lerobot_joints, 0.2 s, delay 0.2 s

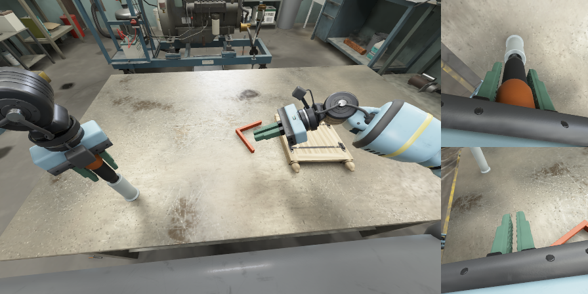R joints 89 58 -67 103 -55 50 -62, 513 -150 915, 8 88 -48, 100 -9 0, 8. L joints 124 61 -90 124 -86 91 102, 422 269 924, 0 0 -100, 64 -77 0, 37. Torso joints 376. Base. Head -5 52. Camera 200 -7 1271, 61 -5 -79, -9 -100 0
{"right_j1.pos": 89.5, "right_j2.pos": 57.5, "right_j3.pos": -67.0, "right_j4.pos": 103.3, "right_j5.pos": -54.9, "right_j6.pos": 50.0, "right_j7.pos": -61.6, "right_grip.pos": 7, "left_j1.pos": 123.8, "left_j2.pos": 61.0, "left_j3.pos": -90.5, "left_j4.pos": 124.0, "left_j5.pos": -86.4, "left_j6.pos": 91.5, "left_j7.pos": 102.4, "left_grip.pos": 34, "t1.pos": 376.4, "forward.pos": 0.0, "left.pos": 0.0, "turn_left.pos": 0.0, "pan.pos": -5.0, "tilt.pos": 51.9}

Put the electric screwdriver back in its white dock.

{"right_j1.pos": 89.4, "right_j2.pos": 57.5, "right_j3.pos": -67.1, "right_j4.pos": 103.3, "right_j5.pos": -54.9, "right_j6.pos": 50.0, "right_j7.pos": -61.7, "right_grip.pos": 8, "left_j1.pos": 122.5, "left_j2.pos": 61.0, "left_j3.pos": -90.9, "left_j4.pos": 124.1, "left_j5.pos": -87.7, "left_j6.pos": 90.5, "left_j7.pos": 102.5, "left_grip.pos": 0, "t1.pos": 376.9, "forward.pos": 0.1, "left.pos": -0.2, "turn_left.pos": 0.0, "pan.pos": -5.0, "tilt.pos": 51.9}
